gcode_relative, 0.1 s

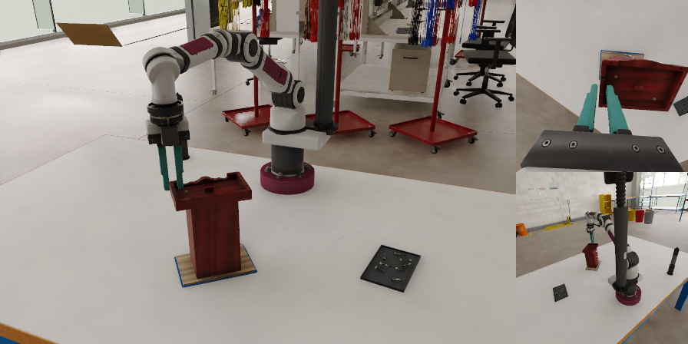R 526 -62 224, 0 0 -100, -64 77 0, 16. Camera 1274 463 649, -83 -37 -41, -40 92 -2

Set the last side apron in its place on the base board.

G91 G1 X1.7 Y0.8 Z-1.2
